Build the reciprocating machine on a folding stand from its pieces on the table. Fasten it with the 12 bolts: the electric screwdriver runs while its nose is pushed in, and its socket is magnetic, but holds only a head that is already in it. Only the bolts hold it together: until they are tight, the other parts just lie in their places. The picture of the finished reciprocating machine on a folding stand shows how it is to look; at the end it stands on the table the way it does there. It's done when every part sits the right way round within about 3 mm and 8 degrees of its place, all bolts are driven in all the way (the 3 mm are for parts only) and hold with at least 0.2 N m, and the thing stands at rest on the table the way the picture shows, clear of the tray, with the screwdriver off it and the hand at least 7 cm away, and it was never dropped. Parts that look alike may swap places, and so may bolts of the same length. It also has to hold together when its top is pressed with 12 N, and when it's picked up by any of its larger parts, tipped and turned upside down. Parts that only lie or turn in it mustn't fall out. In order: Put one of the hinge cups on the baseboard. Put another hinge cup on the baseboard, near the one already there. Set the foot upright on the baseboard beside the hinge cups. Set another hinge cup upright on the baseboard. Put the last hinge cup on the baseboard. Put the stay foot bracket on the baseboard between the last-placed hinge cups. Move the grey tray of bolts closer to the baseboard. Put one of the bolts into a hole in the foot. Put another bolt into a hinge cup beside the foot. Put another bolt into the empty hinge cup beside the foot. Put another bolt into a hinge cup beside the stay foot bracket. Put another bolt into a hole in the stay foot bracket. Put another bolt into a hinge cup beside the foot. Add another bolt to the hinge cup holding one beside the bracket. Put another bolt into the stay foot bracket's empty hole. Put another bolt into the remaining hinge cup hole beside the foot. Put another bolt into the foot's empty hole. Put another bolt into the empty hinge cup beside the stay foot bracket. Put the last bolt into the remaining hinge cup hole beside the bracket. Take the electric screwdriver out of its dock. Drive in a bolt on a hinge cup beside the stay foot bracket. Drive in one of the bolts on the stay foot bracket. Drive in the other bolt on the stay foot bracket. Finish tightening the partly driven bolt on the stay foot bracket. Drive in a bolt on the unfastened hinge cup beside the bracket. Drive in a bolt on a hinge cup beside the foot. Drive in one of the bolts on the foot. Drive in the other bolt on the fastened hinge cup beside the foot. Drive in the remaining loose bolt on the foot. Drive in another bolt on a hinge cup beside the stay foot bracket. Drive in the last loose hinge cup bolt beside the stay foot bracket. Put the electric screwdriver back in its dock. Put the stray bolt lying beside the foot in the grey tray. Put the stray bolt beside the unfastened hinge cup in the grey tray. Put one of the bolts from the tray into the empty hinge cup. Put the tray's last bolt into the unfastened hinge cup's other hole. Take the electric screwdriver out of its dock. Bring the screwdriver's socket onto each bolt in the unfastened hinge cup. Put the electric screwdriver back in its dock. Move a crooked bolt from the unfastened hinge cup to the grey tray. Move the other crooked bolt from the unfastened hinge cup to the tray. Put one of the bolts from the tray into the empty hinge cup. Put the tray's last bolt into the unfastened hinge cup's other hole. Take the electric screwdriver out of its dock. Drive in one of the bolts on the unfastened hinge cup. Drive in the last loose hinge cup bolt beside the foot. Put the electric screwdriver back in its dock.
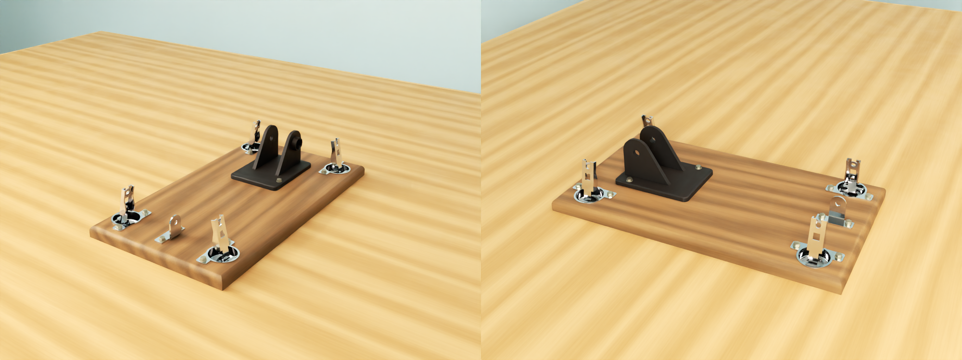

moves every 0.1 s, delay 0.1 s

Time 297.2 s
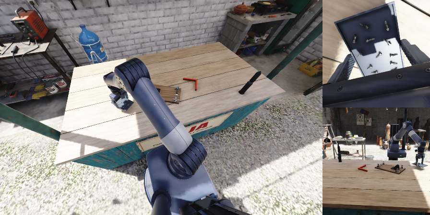C555 R429665372500600500447500415096e478558322

R537493489499508500500
R537494489500508500500
R537495490500508499500
R538496489500508499500
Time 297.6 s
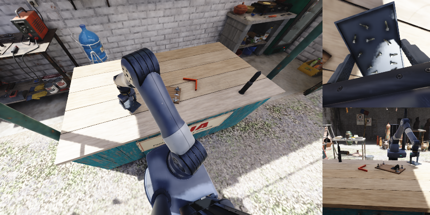C555 R444664368500600500437500422096e486549319

R537497489500508500500
R537498489500508500500
R539499489500509500500
R538499489500508500500
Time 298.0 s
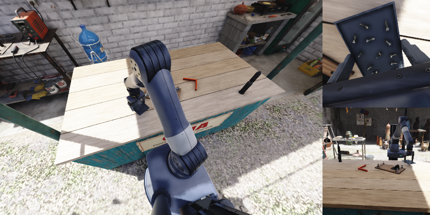C556 R459665366500600500428500431096e493544319

R538499489500508500500
R538500489500508500500
R538501489500508500500
R537502489500508500500
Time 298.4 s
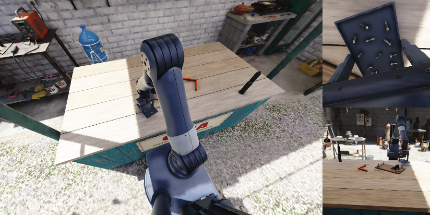C556 R475666361500600500420500440096e501539317

R536503489499508500500
R534504490499507500500
R531505491500506499500
R525506492500504499500
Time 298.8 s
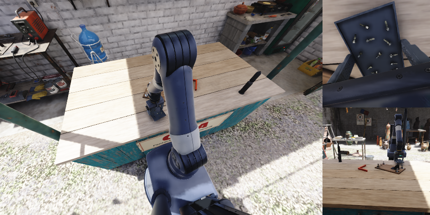C556 R491669357500600499413499450096e508537317

R519507494500502500500
R512507497500501500500
R506506498
R503502499
